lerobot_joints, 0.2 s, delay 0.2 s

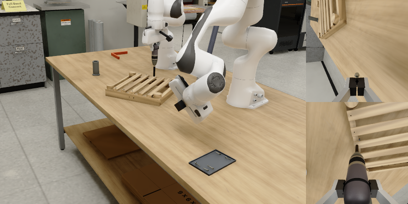R joints 31 -20 18 158 9 41 -73, 314 -79 217, 0 0 -100, 91 41 0, 35. L joints -34 25 6 123 41 72 -39, 517 464 118, -8 -79 -61, -31 60 -73, 2. Camera 1286 1488 658, -49 -79 -38, -86 52 3
{"right_j1.pos": 31.0, "right_j2.pos": -19.7, "right_j3.pos": 18.0, "right_j4.pos": 157.7, "right_j5.pos": 9.4, "right_j6.pos": 41.4, "right_j7.pos": -73.0, "right_grip.pos": 43, "left_j1.pos": -33.8, "left_j2.pos": 25.1, "left_j3.pos": 6.4, "left_j4.pos": 122.9, "left_j5.pos": 41.3, "left_j6.pos": 72.1, "left_j7.pos": -38.8, "left_grip.pos": 2}

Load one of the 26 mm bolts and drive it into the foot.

{"right_j1.pos": 31.1, "right_j2.pos": -19.4, "right_j3.pos": 18.1, "right_j4.pos": 158.2, "right_j5.pos": 9.5, "right_j6.pos": 40.4, "right_j7.pos": -72.9, "right_grip.pos": 0, "left_j1.pos": -32.1, "left_j2.pos": 27.5, "left_j3.pos": 8.0, "left_j4.pos": 128.8, "left_j5.pos": 54.2, "left_j6.pos": 84.4, "left_j7.pos": -7.0, "left_grip.pos": 0}
